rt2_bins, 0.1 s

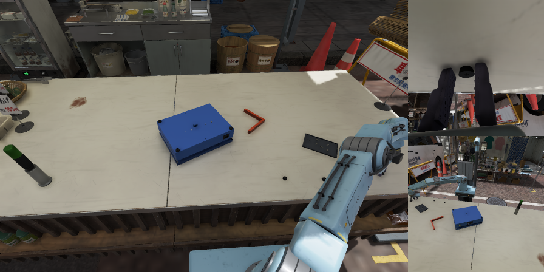R 447 -597 15, -31 -18 -93, 51 -86 0, 24. Base. Camera 20 180 704, 69 -4 -72, -6 -100 0

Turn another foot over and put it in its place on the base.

0 128 128 128 128 128 128 209 128 128 128
